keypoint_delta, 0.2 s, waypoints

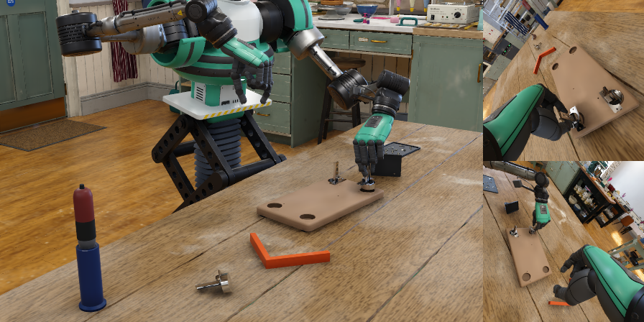R 22 307 1393, 1 100 1, 100 -1 -9, 15, tips 15 26 124, 15 69 126, 6 43 74, -10 40 66, -22 39 59. L 305 518 1521, 9 100 -2, 68 -5 73, 3, tips 15 -34 124, 16 -60 125, 7 -44 66, -10 -42 58, -22 -41 53. Base. Camera 594, 0 31 95, 100 1 0

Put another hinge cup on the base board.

R500500500496500500505500500t500500500i500500500m500500500r500500500l500500500 L498502500499501498505501504t501493498i501507498m500500500r500500500l501500500 B500500500
